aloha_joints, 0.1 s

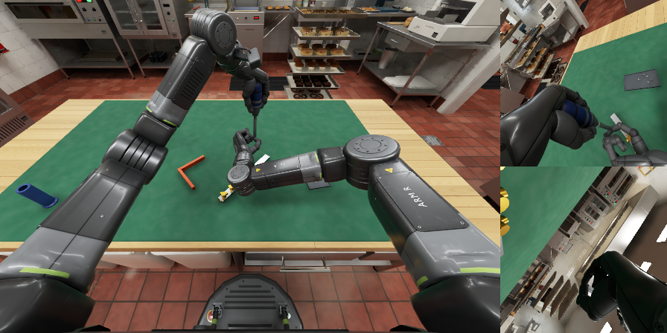R joints 84 10 -109 94 -10 -90 21, 596 -23 187, 77 -64 -3, 64 77 0, 0, tips 18 41 106, 19 53 108, 7 44 66, -10 42 59, -21 41 53. L joints 82 6 -40 71 56 -91 -1, 592 -15 313, 2 0 -100, -66 75 -1, 24, tips 19 -26 124, 23 -67 125, 6 -64 125, -10 -43 56, -22 -42 50. Torso joints 262. Base. Head 0 46. Camera 108 0 588, 65 0 -76, 0 -100 0
[1.429, 0.098, -0.705, 1.245, 0.976, -1.587, -0.020, 0.25, 0.019, -0.026, 0.124, 0.023, -0.067, 0.125, 0.006, -0.064, 0.125, -0.010, -0.043, 0.056, -0.022, -0.042, 0.050, 1.462, 0.172, -1.908, 1.640, -0.182, -1.579, 0.366, 0.00, 0.018, 0.041, 0.106, 0.019, 0.053, 0.108, 0.007, 0.044, 0.066, -0.010, 0.042, 0.059, -0.021, 0.041, 0.053, 0.262, 0.000, 0.000, 0.000, 0.000, 0.797]

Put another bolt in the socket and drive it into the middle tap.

[1.431, 0.097, -0.704, 1.245, 0.977, -1.589, -0.020, 0.10, 0.020, -0.060, 0.110, 0.021, -0.050, 0.119, 0.006, -0.049, 0.118, -0.011, -0.043, 0.056, -0.022, -0.042, 0.050, 1.464, 0.172, -1.905, 1.643, -0.181, -1.580, 0.364, 0.00, 0.018, 0.042, 0.105, 0.019, 0.052, 0.107, 0.007, 0.044, 0.066, -0.010, 0.042, 0.059, -0.021, 0.041, 0.053, 0.262, 0.000, 0.000, 0.000, 0.000, 0.797]
